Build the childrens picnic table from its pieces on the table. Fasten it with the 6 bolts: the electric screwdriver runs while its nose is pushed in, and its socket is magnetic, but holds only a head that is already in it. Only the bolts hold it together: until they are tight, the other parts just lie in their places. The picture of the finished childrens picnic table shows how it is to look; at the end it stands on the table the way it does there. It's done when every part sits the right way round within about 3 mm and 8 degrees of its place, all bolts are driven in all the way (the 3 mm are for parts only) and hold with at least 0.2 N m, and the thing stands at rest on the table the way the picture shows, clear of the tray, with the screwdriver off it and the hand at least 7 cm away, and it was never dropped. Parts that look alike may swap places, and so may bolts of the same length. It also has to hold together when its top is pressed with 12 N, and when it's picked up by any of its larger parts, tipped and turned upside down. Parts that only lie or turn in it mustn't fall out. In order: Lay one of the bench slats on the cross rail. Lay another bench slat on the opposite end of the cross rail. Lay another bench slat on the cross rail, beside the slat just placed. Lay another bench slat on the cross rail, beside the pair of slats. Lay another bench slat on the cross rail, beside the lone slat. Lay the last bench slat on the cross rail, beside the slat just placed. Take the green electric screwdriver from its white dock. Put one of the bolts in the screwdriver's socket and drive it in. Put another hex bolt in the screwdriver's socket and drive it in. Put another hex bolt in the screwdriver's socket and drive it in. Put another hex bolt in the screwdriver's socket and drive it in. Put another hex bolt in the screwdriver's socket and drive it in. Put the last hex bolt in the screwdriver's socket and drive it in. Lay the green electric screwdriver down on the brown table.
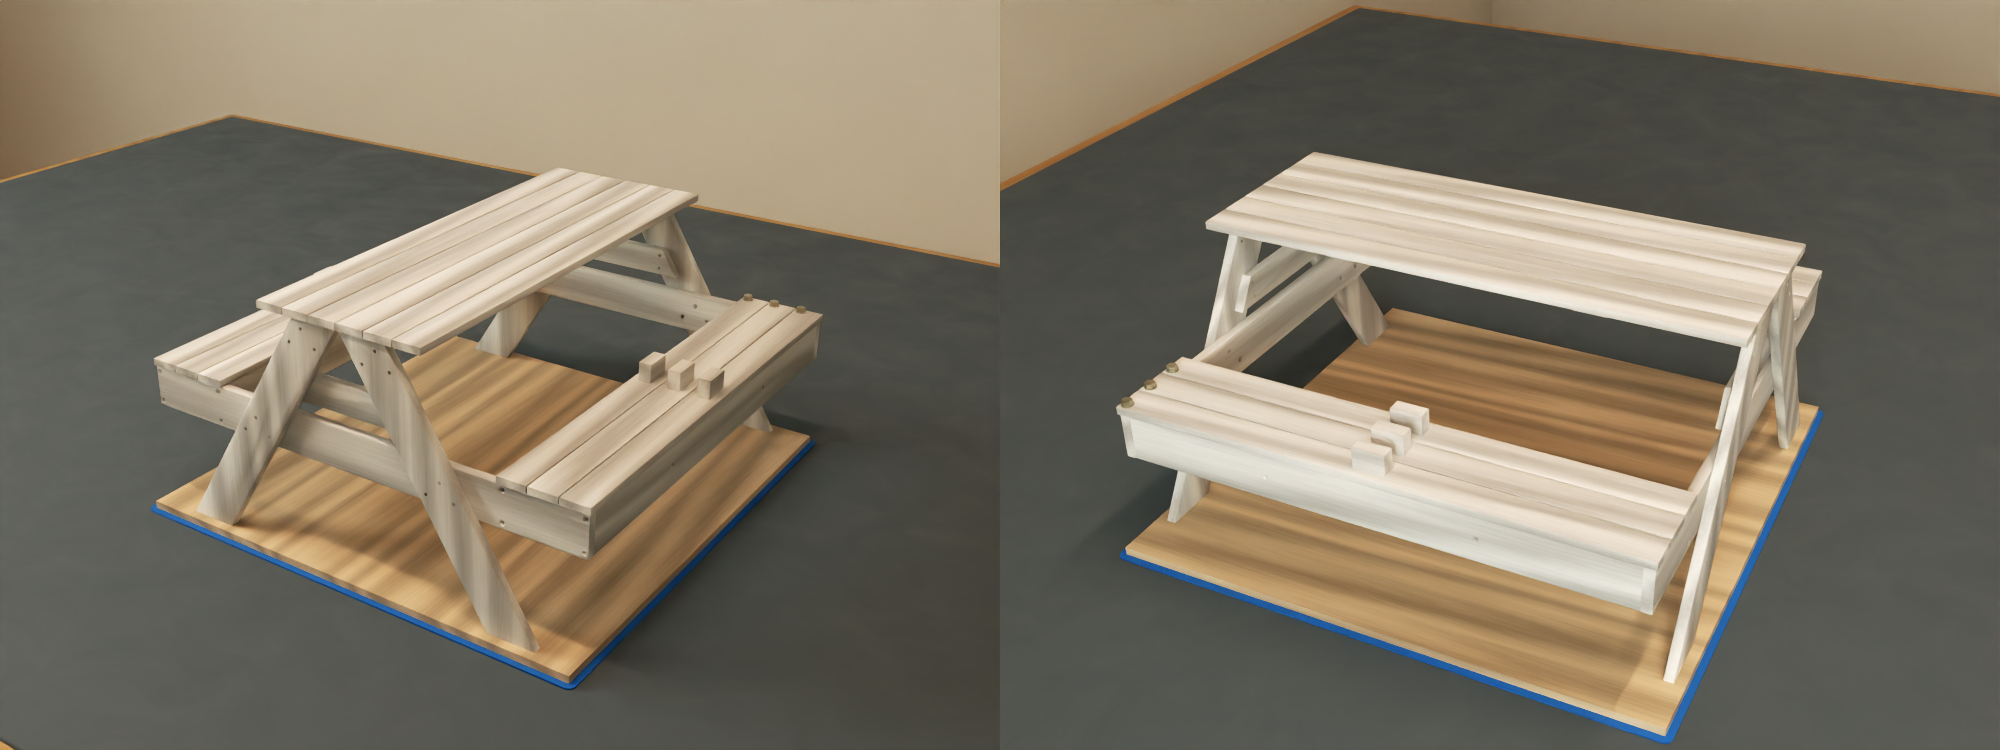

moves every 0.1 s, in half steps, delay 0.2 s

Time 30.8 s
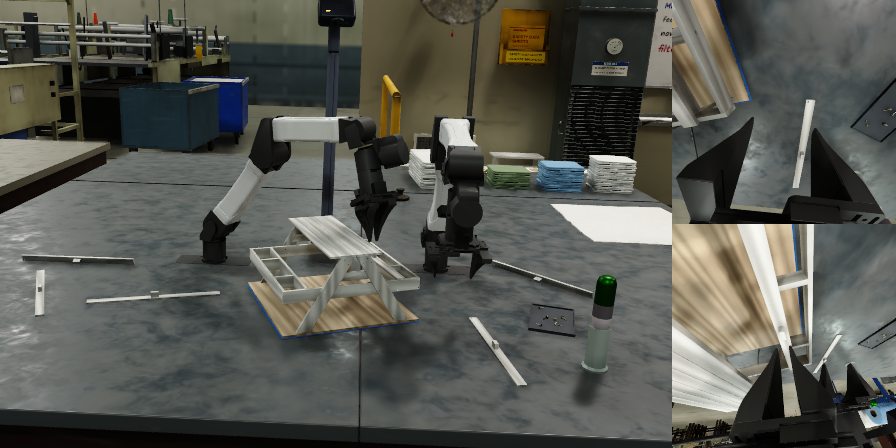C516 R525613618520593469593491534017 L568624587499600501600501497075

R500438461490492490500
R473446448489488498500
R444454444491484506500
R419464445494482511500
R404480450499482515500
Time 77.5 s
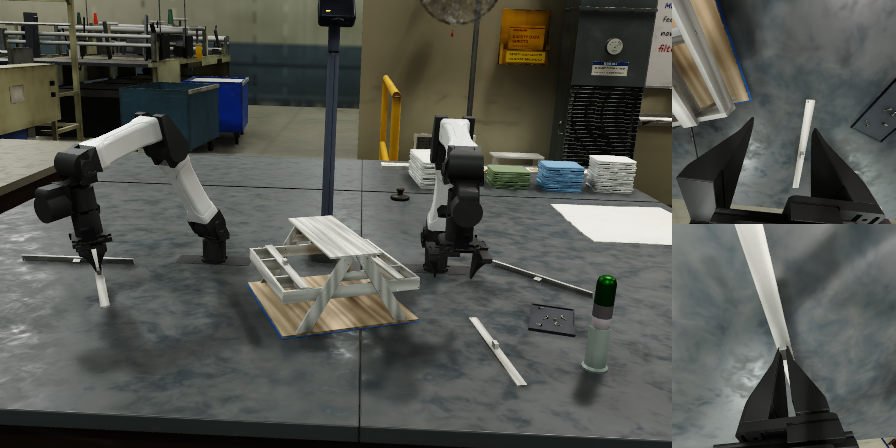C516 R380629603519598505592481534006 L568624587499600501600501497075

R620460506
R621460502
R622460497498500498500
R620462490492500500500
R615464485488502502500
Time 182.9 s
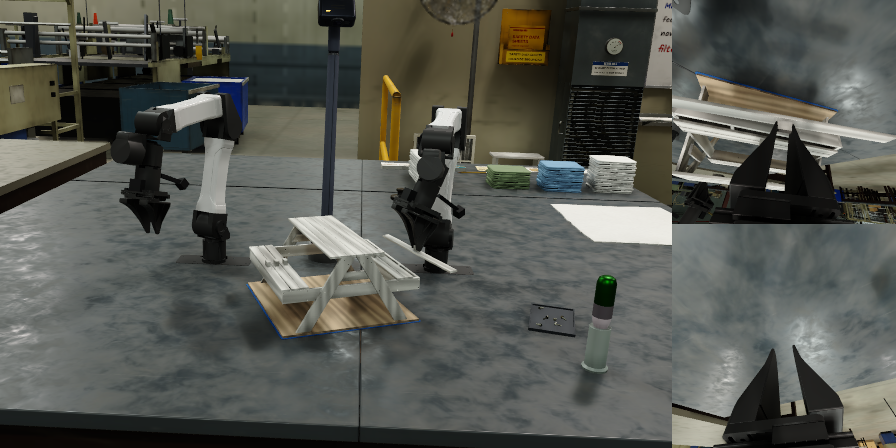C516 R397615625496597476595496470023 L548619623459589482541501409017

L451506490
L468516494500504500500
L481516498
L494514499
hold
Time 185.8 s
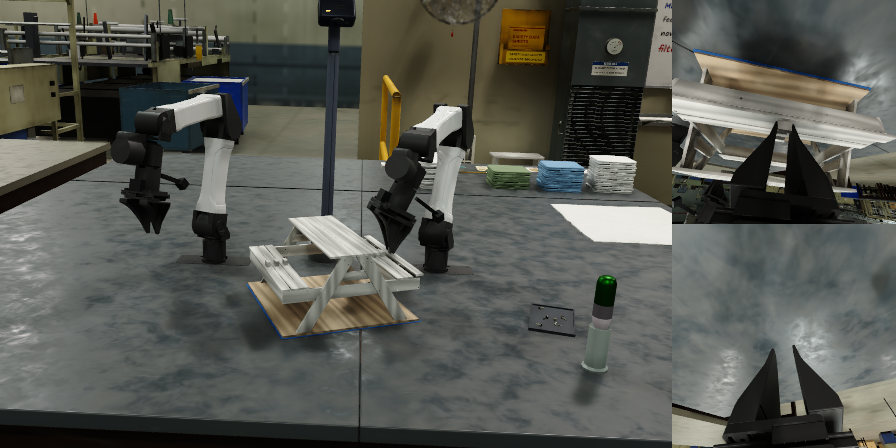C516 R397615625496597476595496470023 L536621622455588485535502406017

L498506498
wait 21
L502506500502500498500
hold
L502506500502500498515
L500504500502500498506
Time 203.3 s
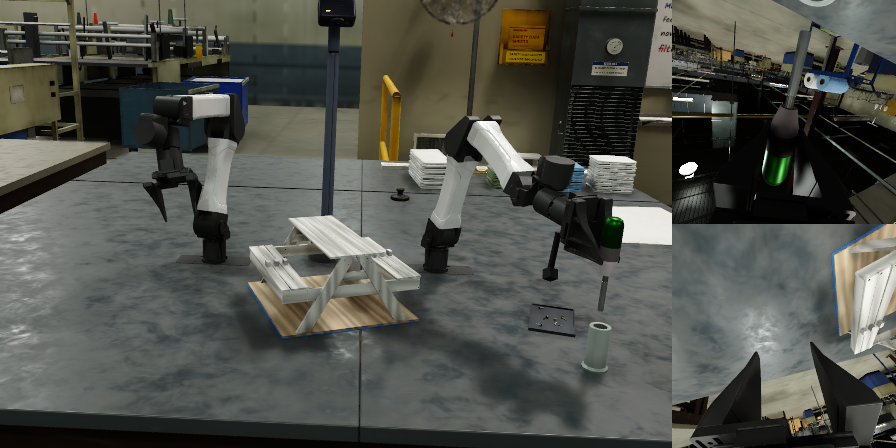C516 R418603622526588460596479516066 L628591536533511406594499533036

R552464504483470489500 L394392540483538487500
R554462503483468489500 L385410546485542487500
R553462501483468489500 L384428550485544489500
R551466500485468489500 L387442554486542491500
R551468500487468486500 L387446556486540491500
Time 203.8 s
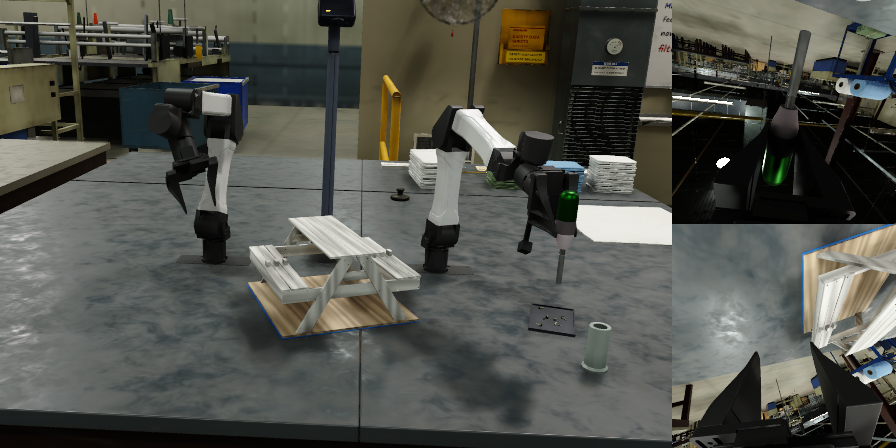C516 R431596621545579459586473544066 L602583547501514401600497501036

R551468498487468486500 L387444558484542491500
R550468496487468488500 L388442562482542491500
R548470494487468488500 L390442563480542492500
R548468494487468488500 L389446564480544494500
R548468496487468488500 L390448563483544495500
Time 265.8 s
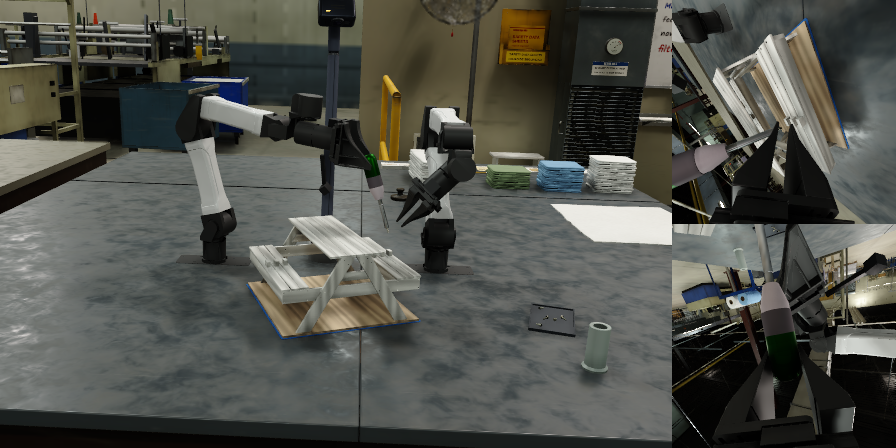C516 R525571631592510462538497592035 L542606634427566485566564461014

hold
hold
hold
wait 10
R493430514488496482500 L494506501502504498500
R483434526489494486500 L483510508512510500500
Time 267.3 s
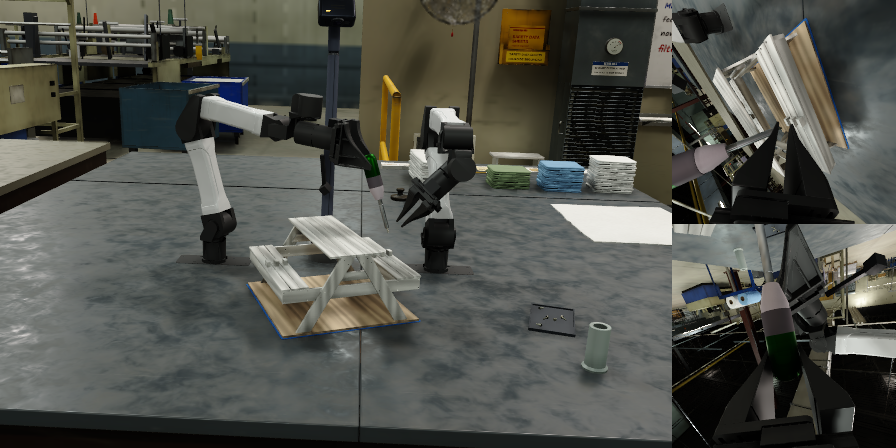C516 R525571631592510462538497592035 L542606634427566485566564461014

R472440543492490491500 L470518512524516499500
R465448556495488495500 L459522519535520501500
R460452565497486496500 L450520523539524500500
R458446566497486496500 L446518523541524502500
R461444559497488496500 L446514523539522502500
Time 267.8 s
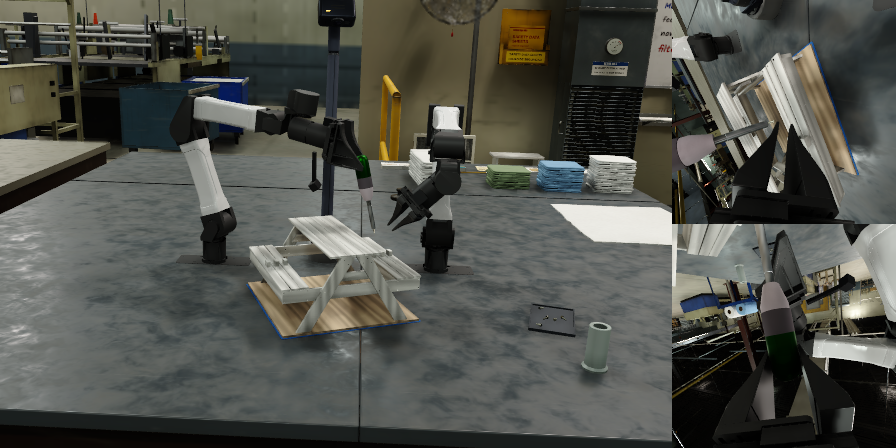C516 R518574642593523470531497595035 L533612638427567513561573467014

R470444551497488495500 L451512520535518501500
R487446535496492491500 L460508516529514500500
R504452520498498488500 L468506513523510501500
R514452507497502486500 L477504507515508501500
L486500503509504502500
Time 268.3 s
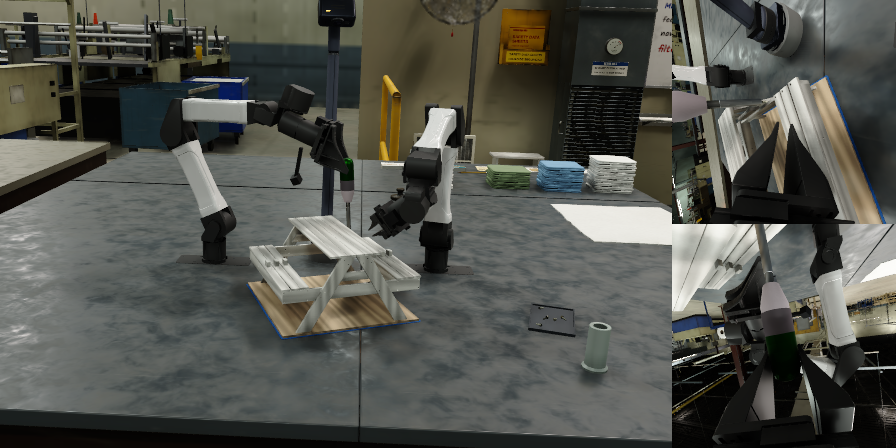C516 R511580652590537477526496597035 L525615643431561539557579478014

hold
hold
hold
hold
hold
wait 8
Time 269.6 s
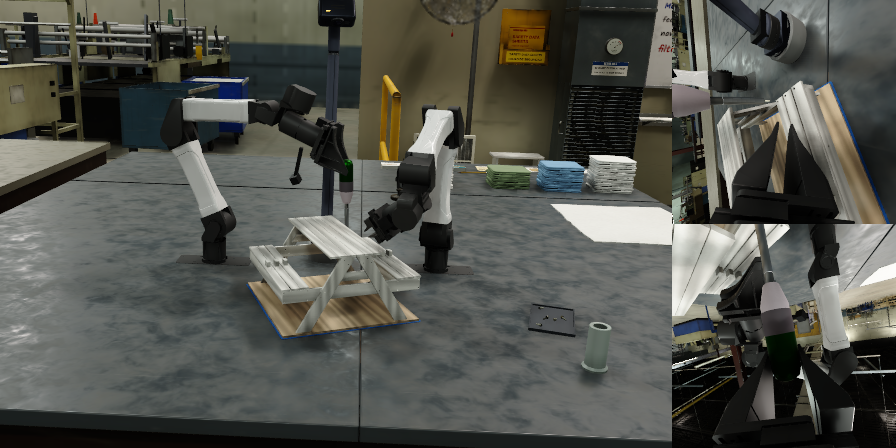C516 R512580652590537477526496596035 L524616644431560540557580479014

hold
hold
hold
hold
hold
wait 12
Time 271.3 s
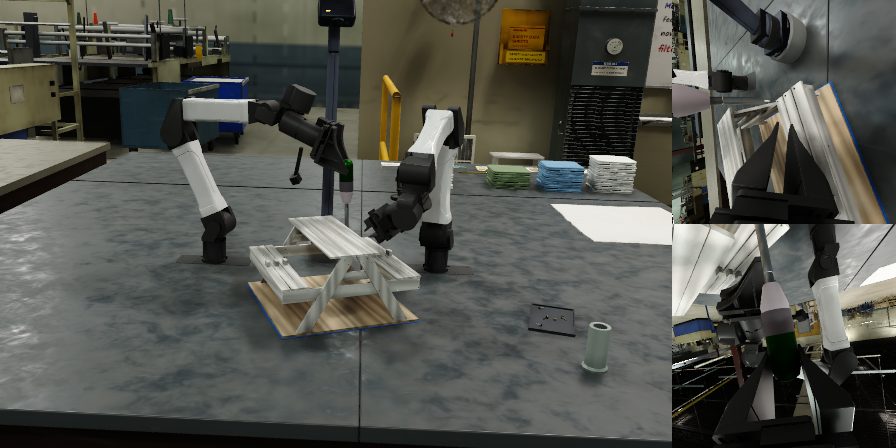C516 R512579652590537477526496596035 L524615644431560540557580479014

hold
hold
hold
hold
hold
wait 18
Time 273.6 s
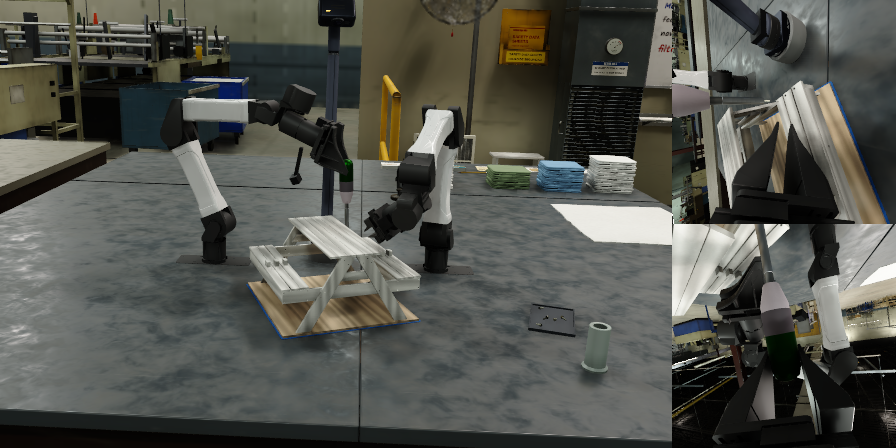C516 R512579652590537477526496596035 L524615644431560540557580479014

hold
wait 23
R519440494493500477500
R523438491493500475500
R525438493
R524440495
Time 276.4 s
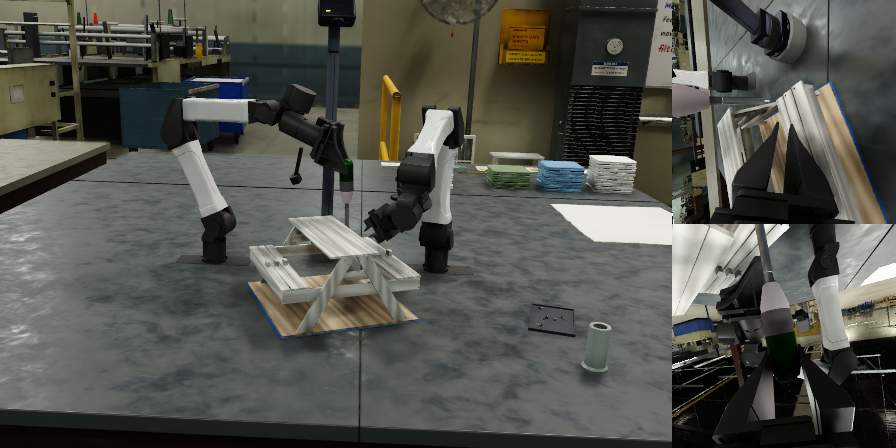C516 R512579651590536477526496596035 L524615644431560540557580479014

hold
R519438494
hold
hold
hold
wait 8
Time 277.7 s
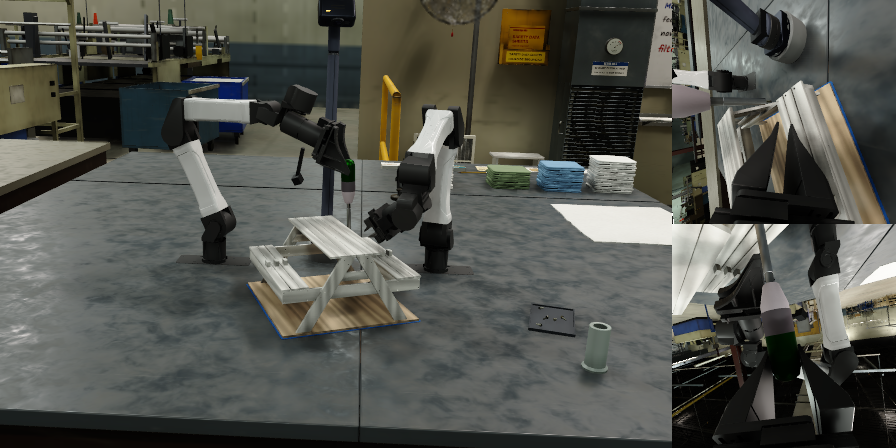C516 R513579651590537477526496596035 L524615644431560540557580479014

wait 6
R519438494
R519444494494500479500
R522450496494498481500
R521452494494500481500
R523454493494500483500
R523454491
R523458493494500483500
R521462494494500483500
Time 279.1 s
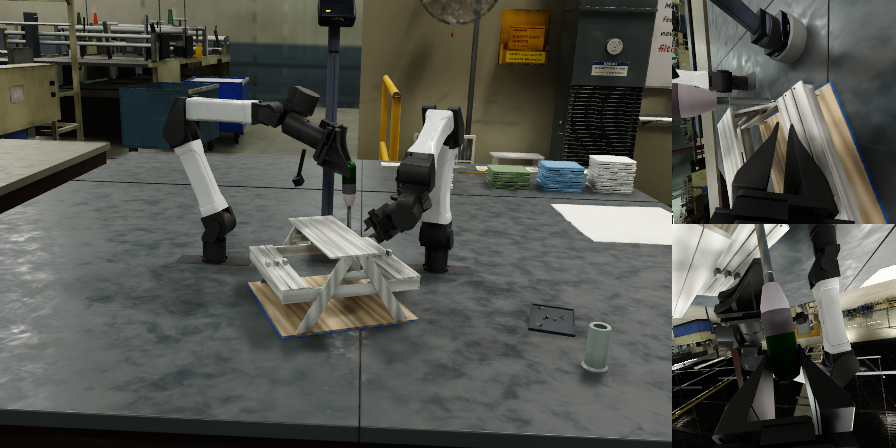C516 R514582651589539478526496596035 L524615644431560540557580479014

R519466492497500484500
R519466494
R521466494495500485500
hold
hold
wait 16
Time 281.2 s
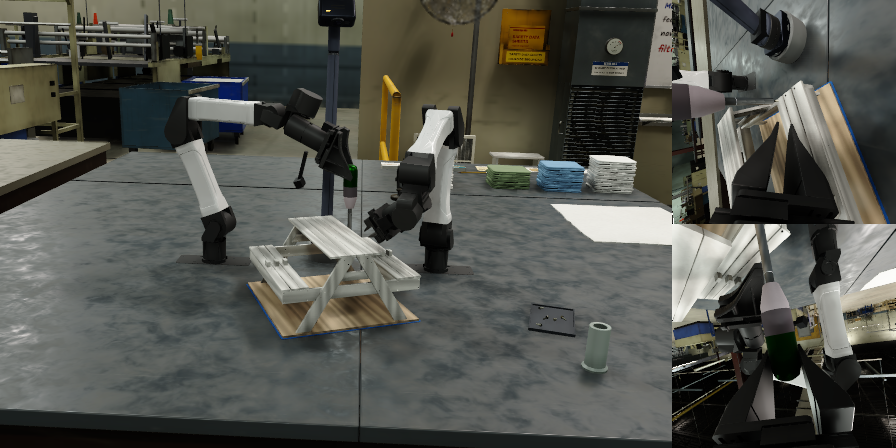C516 R514583651589540478526496596035 L524615644431560540557580479014

hold
hold
hold
hold
hold
hold
hold
hold
hold
hold
R521464492
hold
R521460494
R519454494494500481500
R519454492
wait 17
R519452494
R513440495493500477500
R509430496495500475500
R514434497
R517440494496500478500
R517442494
hold
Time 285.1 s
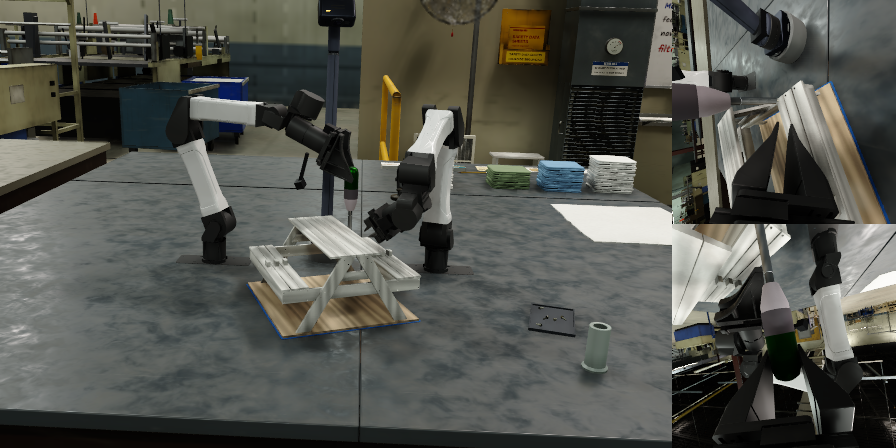C516 R515584651588541478526495596035 L524615643431560540557580479014

hold
hold
hold
hold
hold
hold
hold
hold
hold
hold
hold
hold
hold
hold
hold
hold
hold
hold
hold
R514434497495500475500
R510428498494500473500
R512432498495500475500
R516442497496500478500
R518444496
R518444496
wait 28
R518452496496500480500
R519462494495500485500
R521466492
R521466492
hold
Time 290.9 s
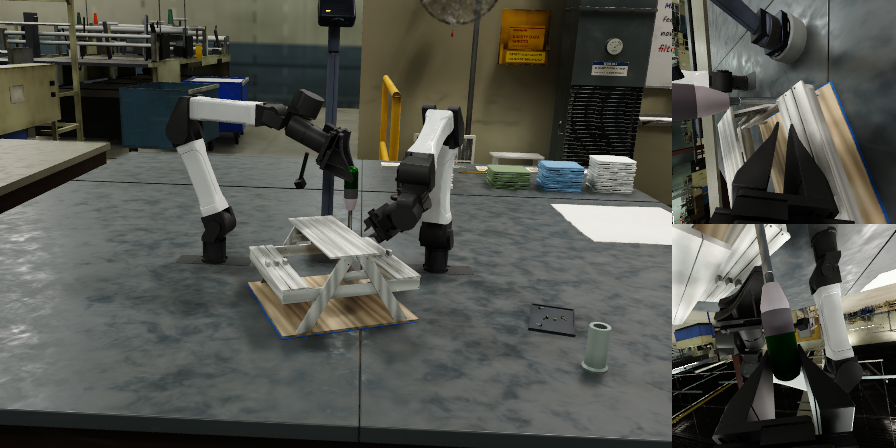C516 R515584650588542478526495596035 L524615643431560540557580479014

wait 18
R519466494497500484500
R516470497499500486500
R513472502502500487500
R513472503503500487500
R513472503
hold
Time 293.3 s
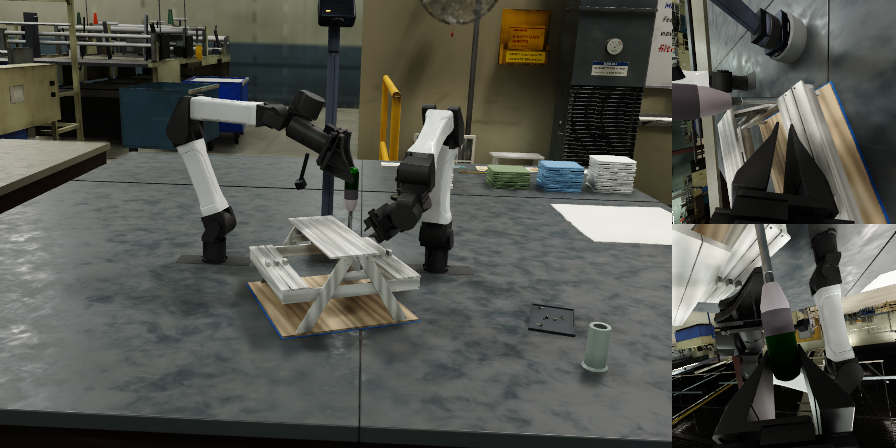C516 R515584651588542478526495596035 L524615643431560540557580479014

R513472502
R512474498500500488500
R509474496496500489500
hold
hold
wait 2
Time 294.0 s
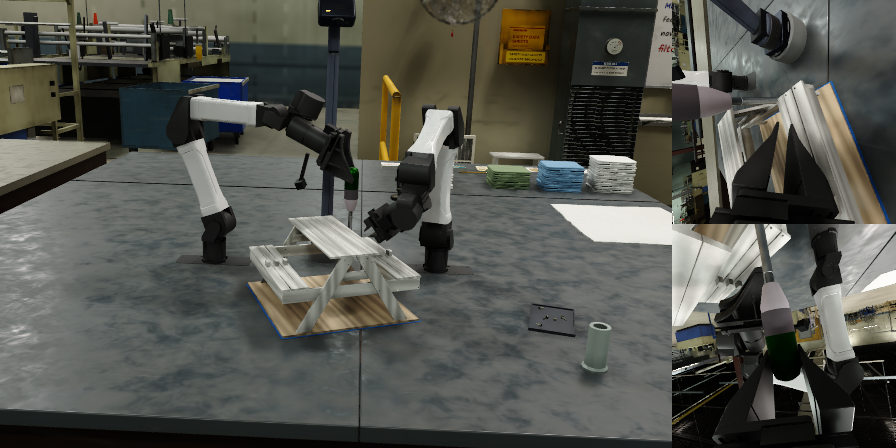C516 R515584651588542478526495596035 L524615643431560540557580479014

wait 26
R510476498498500490500
R508486498499500494500
R502502498500500500500
R494524499502500510500
R486546503506500517500
R478568504508500527500
R469586508511500534500
R463598510512500538500
R459604510513500542500
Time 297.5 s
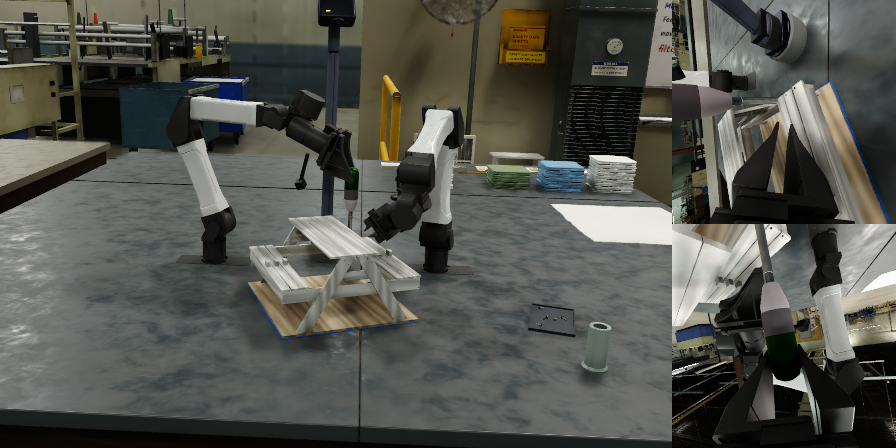C516 R515585650588543478526496596035 L524615643431560540557580479014

R459606510
R459606510
hold
R459606508
hold
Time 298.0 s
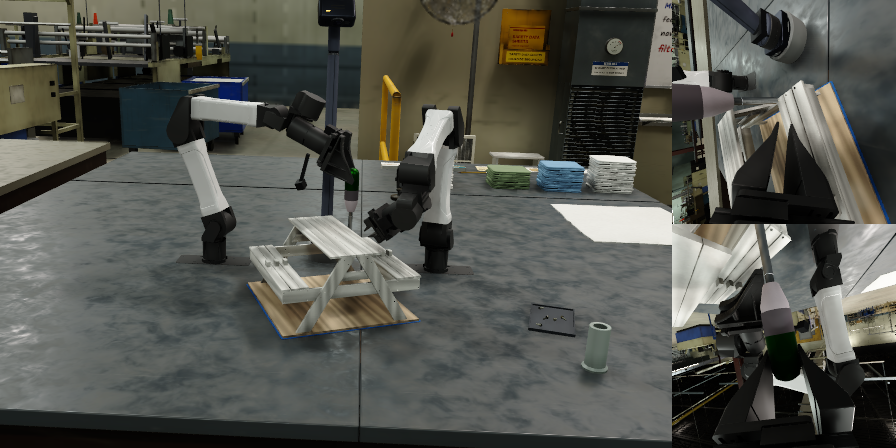C516 R515586650588543478526496596035 L524615643431560540557580479014

hold
R459606510513502542500
hold
hold
R459604508513500542500
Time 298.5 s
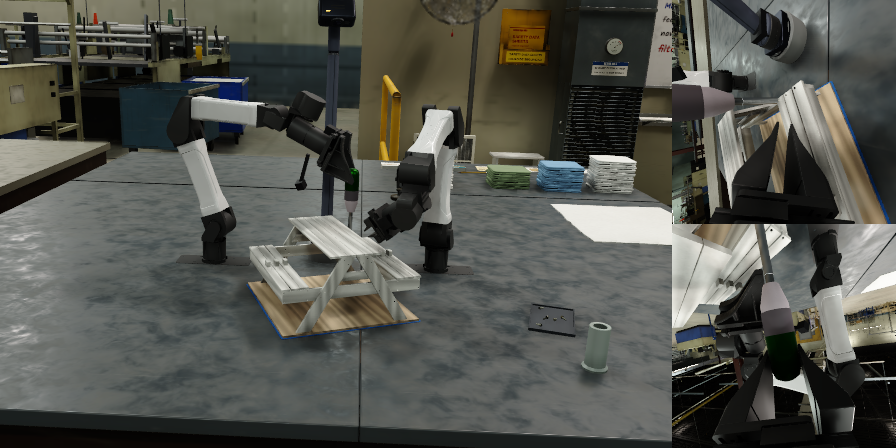C516 R515586650587543478526496596035 L524615643431560540557580479014

R461604510
hold
hold
hold
R459602510
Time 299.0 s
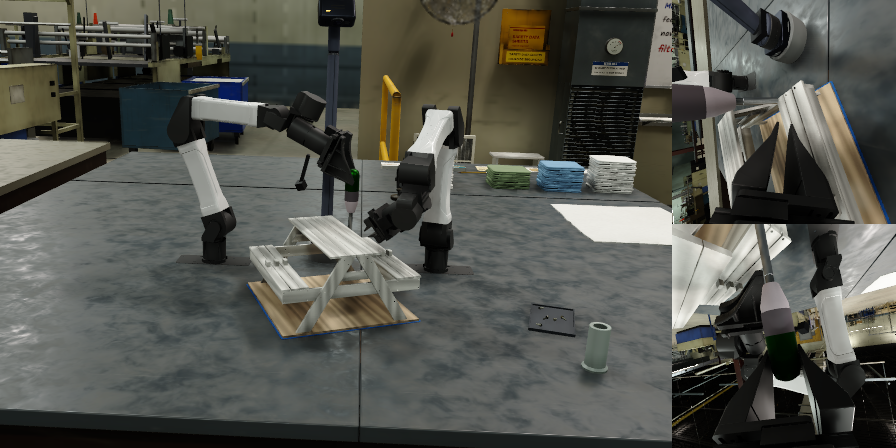C516 R515586650587544478526496596035 L524615643431560540557580479014

hold
hold
hold
R459604510
hold
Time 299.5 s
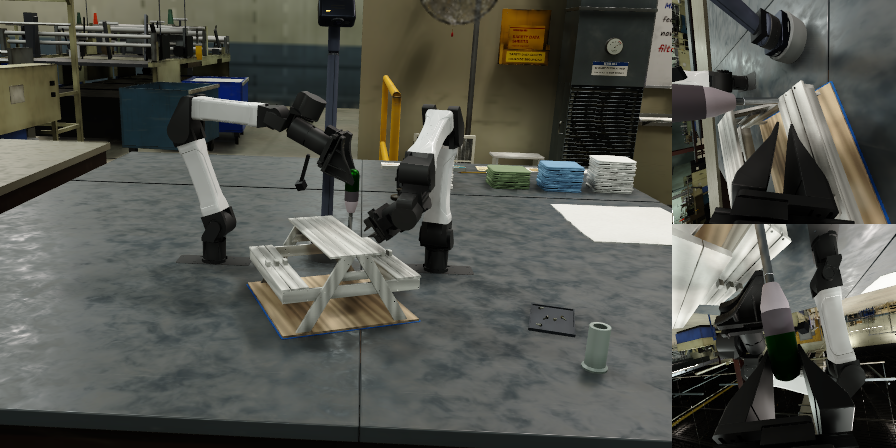C516 R515586650587544478526496596035 L524615643431560540557580479014

hold
hold
hold
R461604510
R461606510513500542500
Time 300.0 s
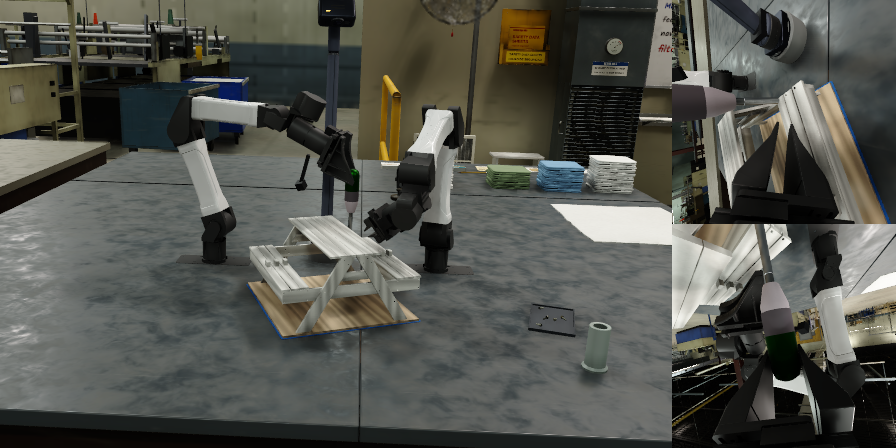C516 R515586650587544478526496596035 L524615643431560540557580479014

R461600510
R467586509511500534500
R473576506510500531500
R475574505
hold
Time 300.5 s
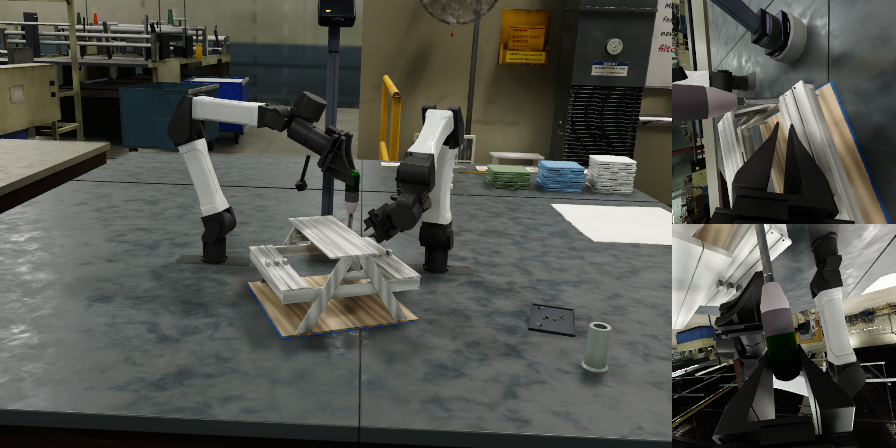C516 R515586650587544478526495596035 L524615643431560540557580479014

R475574505508500529500
hold
hold
hold
R471582506509500533500
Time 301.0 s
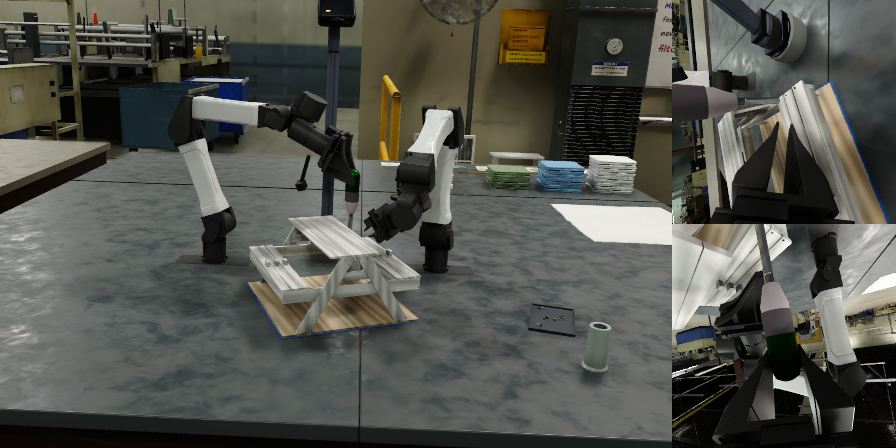C516 R515586650587544478526496596035 L524615643431560540557580479014

R463596508512500538500
R459604508513502542500
R459604508
R459604508
hold
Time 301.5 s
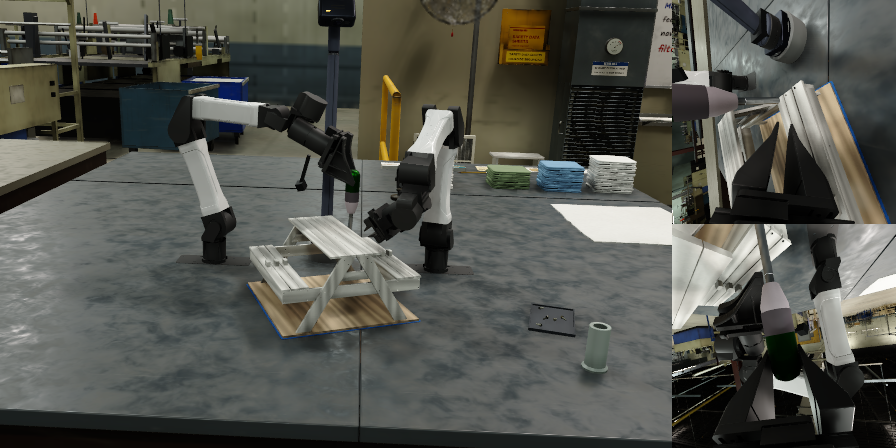C516 R516587651587544479525496597035 L524615643431560540557580479014

hold
hold
R461598508512504538500
R469584506511504533500
R472576504510504529500
R474576503
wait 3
R474574503
R482556502506502521500
R490532502504502511500
R500510498501500504500
R507488494499500494500
R511462496495500485500
R516434497491500475500
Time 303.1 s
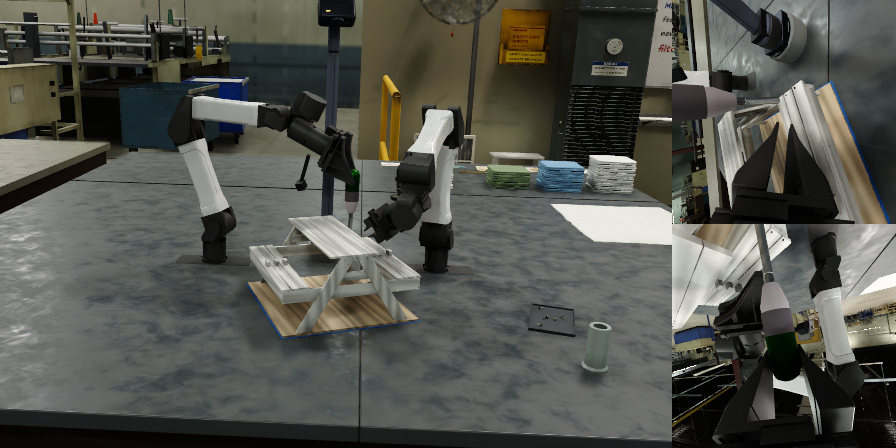C516 R516586650588543479525495597035 L524615643431560540557580479014

R520408496489500466500
R522378496487500456500
R522352496483500446500
R523326493479500439500
R525314493478498433500
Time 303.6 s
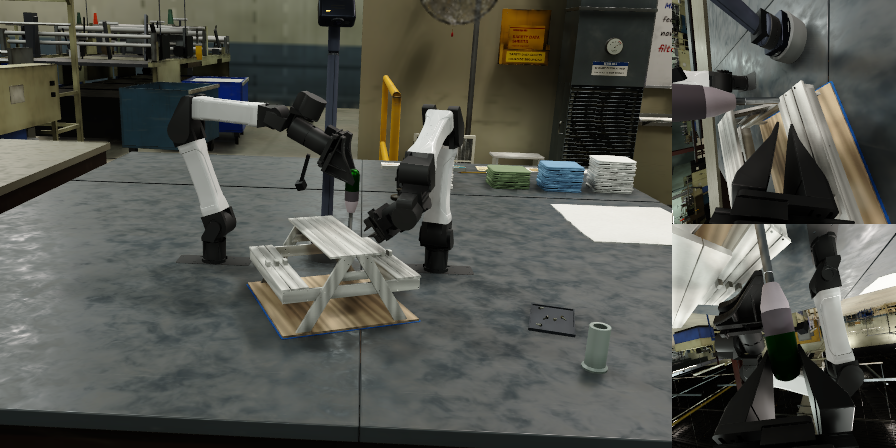C516 R516584651588542479525495597035 L524615643431560540557580479014

R523322493479498437500
R512370500485498456500
R506414501490500471500
R504434499491500477500
hold
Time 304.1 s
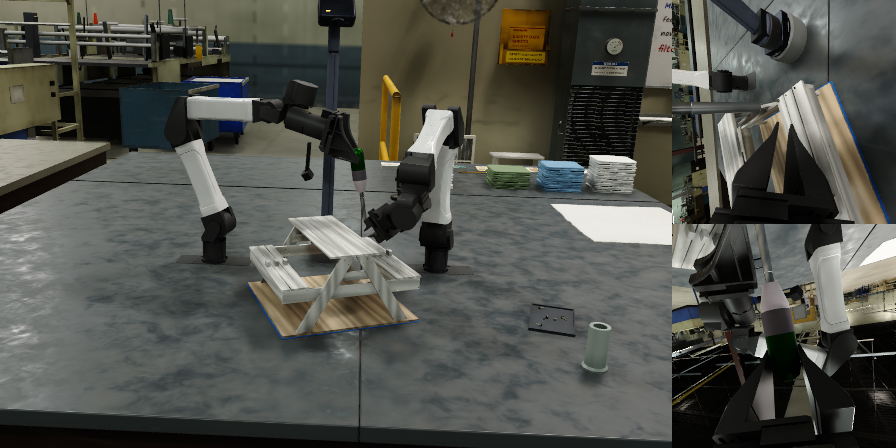C516 R518571650594525477524496597035 L524615643431560540557580479014

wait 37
L508496490500500498500
L523492475493502495500
L545500458485504487500
L566514446477508478500
L584526444476510472500
L599532445476514470500
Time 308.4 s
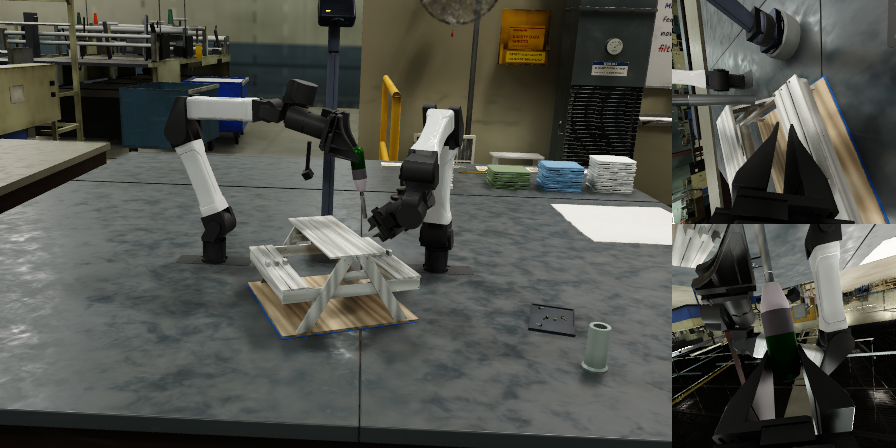C516 R518571650594525477524496597035 L529615638435566537560575473014

L608536447477516468500
L610538451479518470500
L611538453480518471500
L612536450481518475500
L612536446479518478500
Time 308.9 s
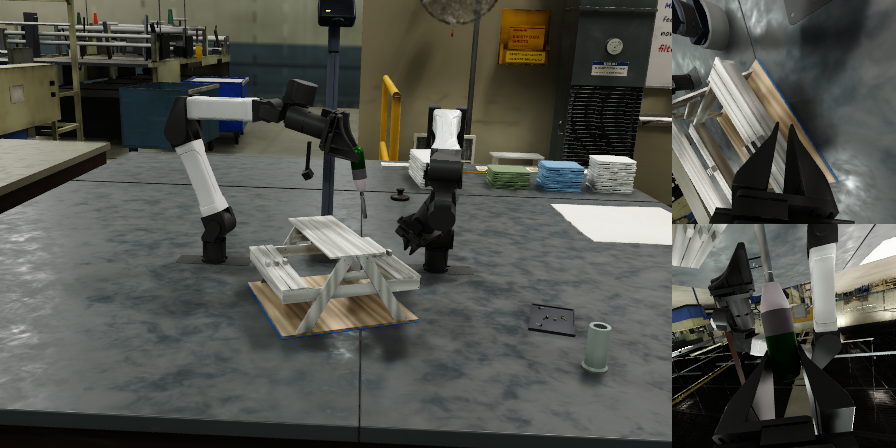C516 R518571650594525477524496597035 L556625624459587527571549450014

L609536443480518482500
L607534443480518484500
L606532441480518484500
L608530437478518484500
L609528433481518486500
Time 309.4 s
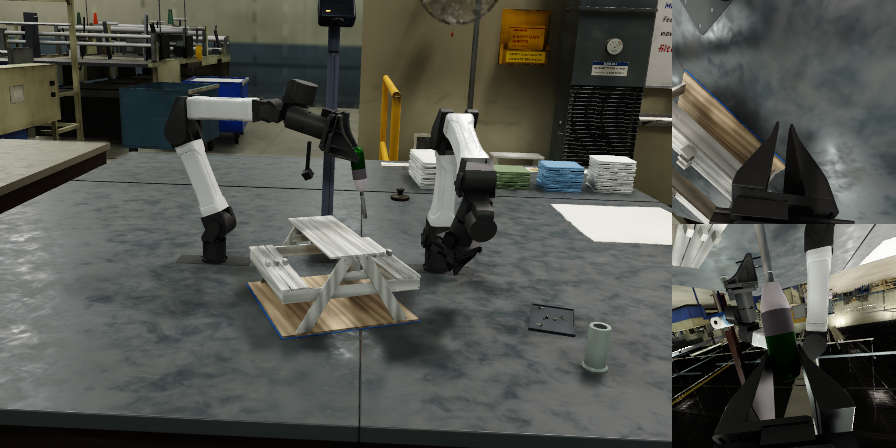C516 R518571650594525477524496597035 L579632613475595518569531435014

L609528433481516486500
L610528437482516483500
L607526443484516483500
L604522448488514482500
L591520457491512486500
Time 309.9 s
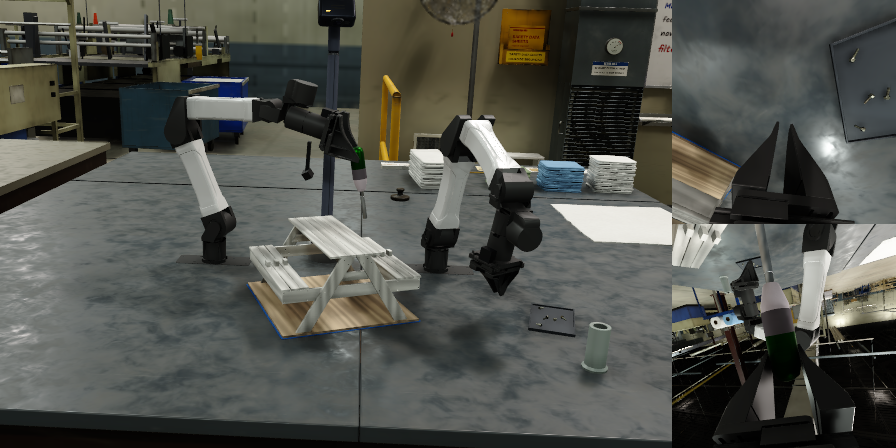C516 R518571650594525477524496597035 L603639599489599505563511423014

L580518461493510485500
L563518471494508489500
L547518478496506491500
L534516485
hold
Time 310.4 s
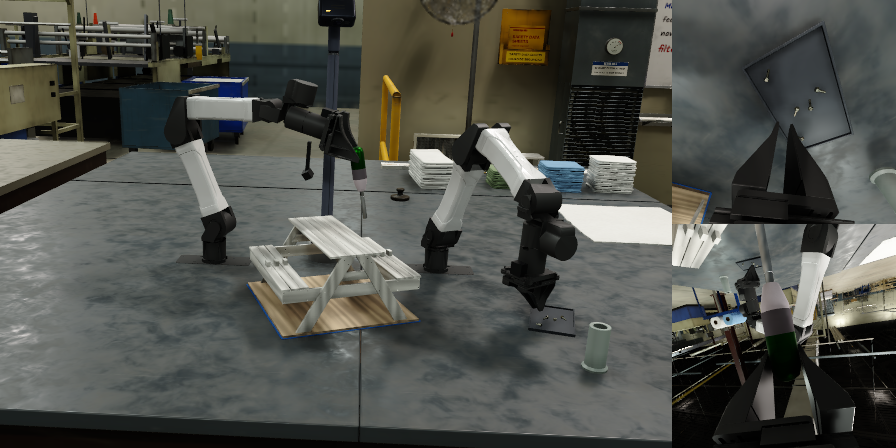C516 R518571650594525477524496597035 L620643591497600500556501417014

hold
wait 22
L509504494
L507508496499498496500
L506514499499496496500
L501522504502496498500
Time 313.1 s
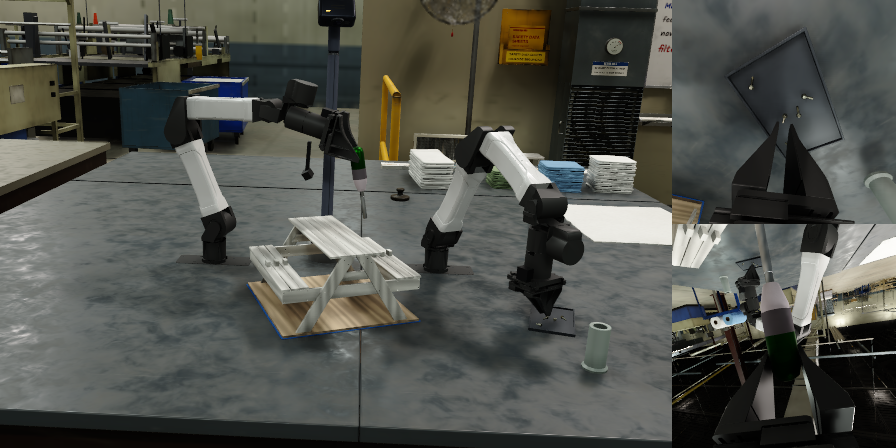C516 R518571650594525477524496597035 L622644589499600499555500417014

L498526511
L498522509
hold
L501514504502498500500
L501516504502498500496
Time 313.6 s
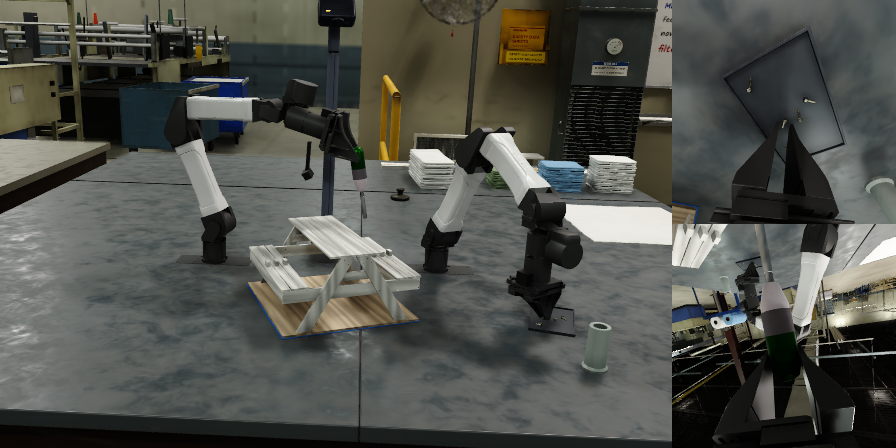C516 R518571650594525477524496597035 L622647590499600498556499417014

L499516504
L501516504504500501497
hold
L500516502502500500497
hold
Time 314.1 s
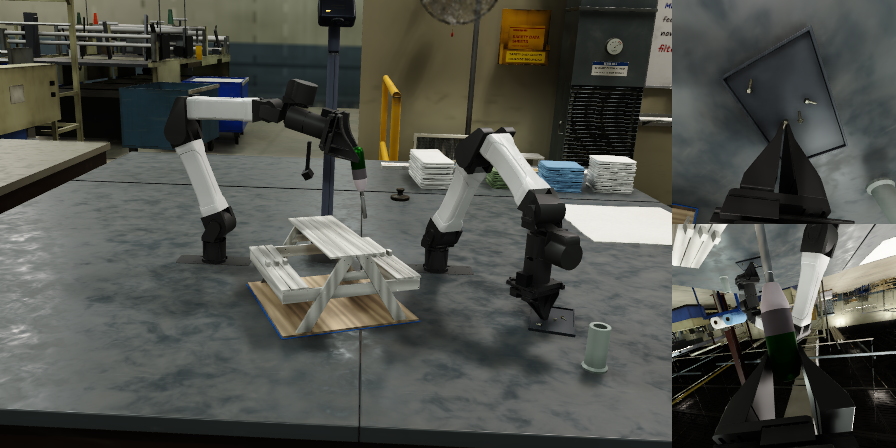C516 R518571650594525477524496597035 L622648590499600499557500418002

hold
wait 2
L500516500502500500506
hold
L502516502
hold
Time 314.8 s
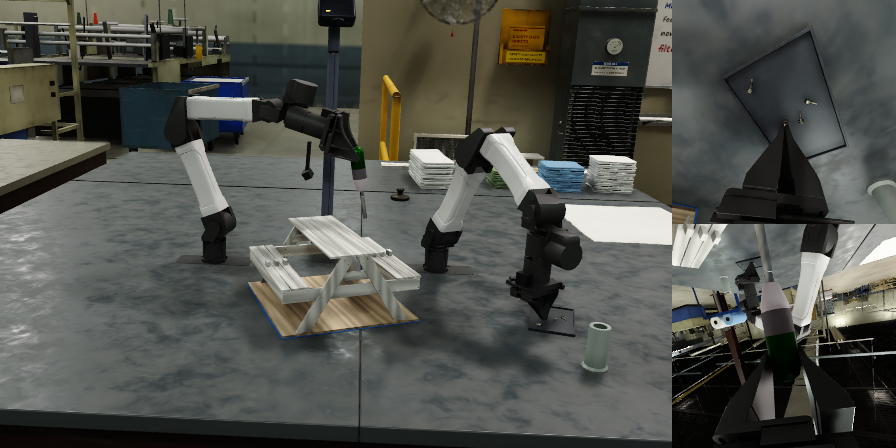C516 R518571650594525477524496597035 L622648590499600499556499417002

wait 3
L500514502
R509426492491504475500 L493498504503490504500
R511418483492508473500 L481480506504480507500
R517412472494514469500 L463466510505464513500
R523412465495518466500 L447458509504450518500
R528416456495524464500 L433458510508440521500
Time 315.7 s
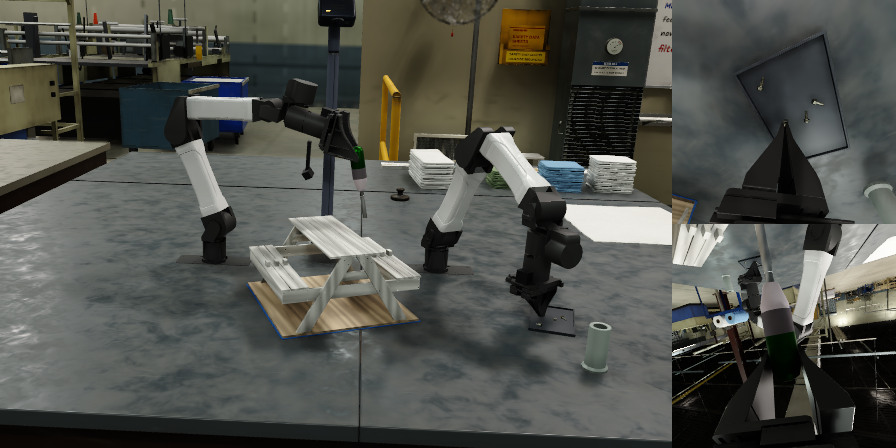C516 R519569647593523472530495595035 L617644593493600502570506428002

R526422450497528464500 L423456514513434522500
R528426445496528462500 L421456514517434523500
R528430447498530460500 L420458516520432527500
R529434451498530462500 L424456516522432526500
R528440456499528464500 L426452515524432526500
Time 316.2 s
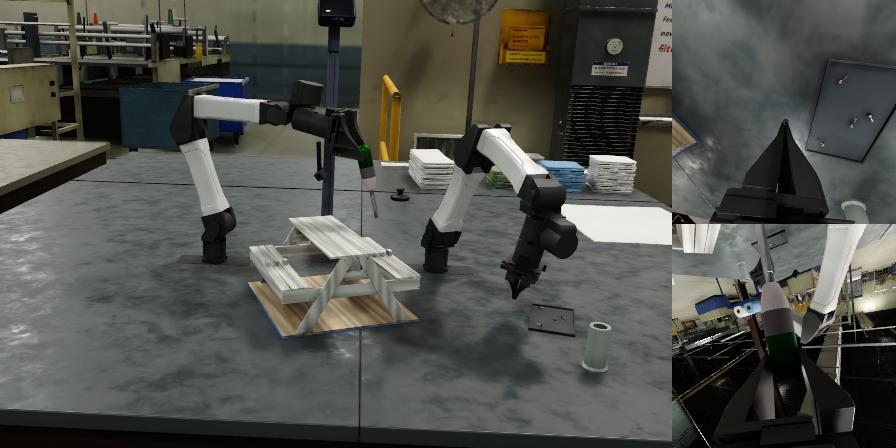C516 R523567638588515455546490588035 L601636597475597506592526472002

R530434455498528462500 L428448517524432526500
R532422457498528460500 L428446519524434526500
R530416455496528460500 L428442517522432526500
R526410456496528460500 L428442517522430528500
R520406457495528458500 L431446512522432528500
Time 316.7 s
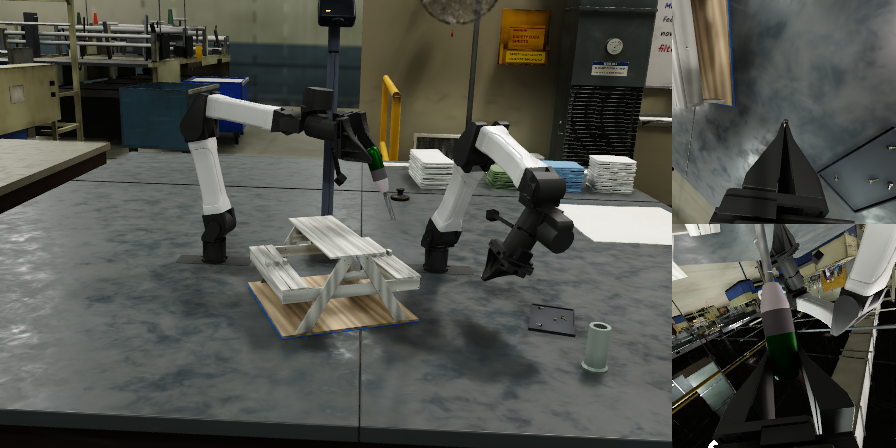C516 R529568627576508436564483575035 L584626601452588504584545531002

R515402456495528456500 L429448511524432528500
R512406457495526456500 L432452508524434528500
R510412461495524458500 L435454509524436530500
R509420465496520460500 L438456509524442530500
R507424466494518460500 L442460508526450529500
